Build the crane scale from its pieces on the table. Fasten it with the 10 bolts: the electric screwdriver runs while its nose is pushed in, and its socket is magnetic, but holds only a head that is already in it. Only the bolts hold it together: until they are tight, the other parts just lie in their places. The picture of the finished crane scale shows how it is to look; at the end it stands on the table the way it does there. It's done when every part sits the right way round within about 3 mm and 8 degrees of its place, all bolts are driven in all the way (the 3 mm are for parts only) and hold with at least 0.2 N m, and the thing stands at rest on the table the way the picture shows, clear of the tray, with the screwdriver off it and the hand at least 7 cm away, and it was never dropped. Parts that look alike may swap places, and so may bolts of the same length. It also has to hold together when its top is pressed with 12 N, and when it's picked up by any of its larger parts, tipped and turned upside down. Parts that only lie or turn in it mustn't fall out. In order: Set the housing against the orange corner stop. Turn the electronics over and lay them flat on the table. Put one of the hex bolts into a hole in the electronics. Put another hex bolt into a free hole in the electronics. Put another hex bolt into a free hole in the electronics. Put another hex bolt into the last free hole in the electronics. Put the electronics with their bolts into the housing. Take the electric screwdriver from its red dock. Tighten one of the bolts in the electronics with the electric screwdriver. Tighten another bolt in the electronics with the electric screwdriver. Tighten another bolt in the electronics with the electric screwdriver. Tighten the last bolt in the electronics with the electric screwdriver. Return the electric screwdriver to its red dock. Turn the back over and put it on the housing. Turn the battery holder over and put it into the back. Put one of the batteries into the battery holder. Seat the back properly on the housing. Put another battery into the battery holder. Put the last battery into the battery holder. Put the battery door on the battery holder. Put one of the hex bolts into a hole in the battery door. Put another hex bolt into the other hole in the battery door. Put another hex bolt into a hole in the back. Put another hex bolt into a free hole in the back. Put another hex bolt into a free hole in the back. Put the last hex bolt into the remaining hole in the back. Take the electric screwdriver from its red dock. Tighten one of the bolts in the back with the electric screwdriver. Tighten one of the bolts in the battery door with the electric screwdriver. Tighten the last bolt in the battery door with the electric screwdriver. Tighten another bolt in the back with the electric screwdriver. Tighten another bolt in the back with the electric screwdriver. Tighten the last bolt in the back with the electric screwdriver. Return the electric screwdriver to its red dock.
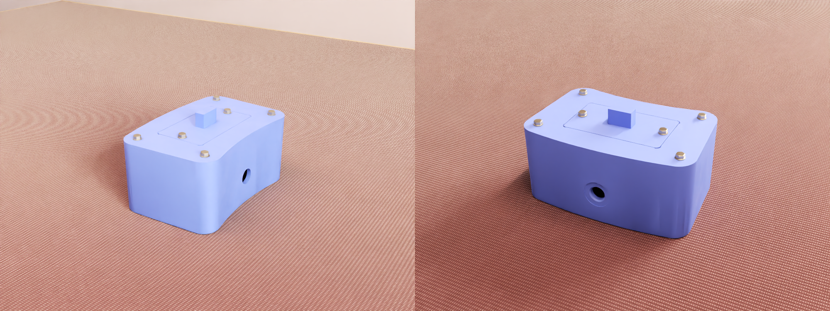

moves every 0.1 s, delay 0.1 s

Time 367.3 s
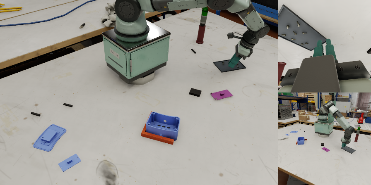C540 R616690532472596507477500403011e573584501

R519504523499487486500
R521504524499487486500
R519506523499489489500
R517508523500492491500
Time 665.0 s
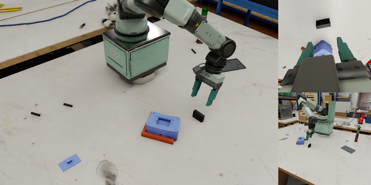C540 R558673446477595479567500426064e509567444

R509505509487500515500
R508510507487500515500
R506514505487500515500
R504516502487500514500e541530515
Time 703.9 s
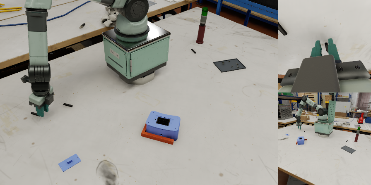C540 R392694449479597508465500406021e417565481

R500500500500501500500
hold
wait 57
R497500501
R492501503
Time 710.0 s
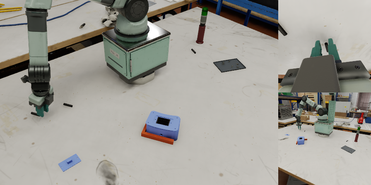C540 R392694449479597508464500407021e417565481

R487502505500499501500
R485504506500499502500
R485505505501500502500
R490506503
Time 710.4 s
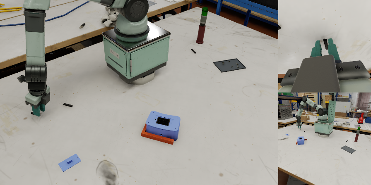C540 R387696451478597508465500406021e416567482

R495505501500500501500
R498505501
R500504500
R500504499
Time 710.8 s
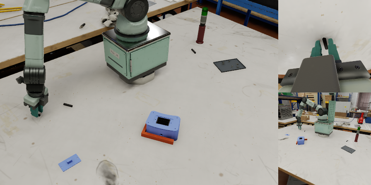C540 R385698452477597509464500407021e415569482

R500504499
R500504500e497504501
R500503500
R500502500
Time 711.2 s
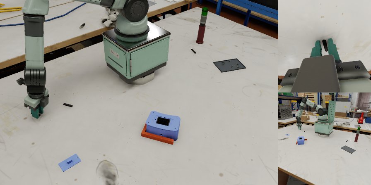C540 R385699452477597509464500407021e415570481

hold
hold
R501500500500500500479
hold
hold
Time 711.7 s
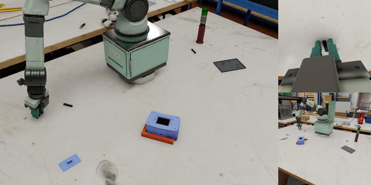C540 R385700452476597509465500407015e414571481

hold
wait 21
R500496500
R500490500
R504479497500502500500
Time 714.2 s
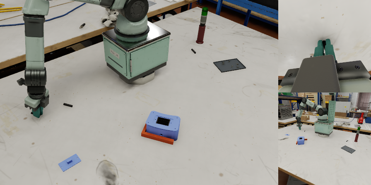C540 R385699452476597509465500407009e414570481

R511467494500506499500
R517466492500511499500
R521474490500516499500
R525482489500519498500
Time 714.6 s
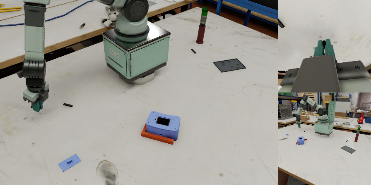C540 R389688449478597510457500410009e418561483

R526487490499520498500
R526489491499520498500e509492496
R527491492499520498500
R527491493499520499500
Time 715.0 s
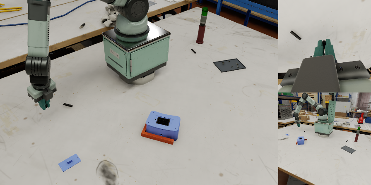C540 R400681445484598515433500426009e423557481

R526491492499519499500
R527492492499519499500
R527494493499519499500
R526496494499519499500
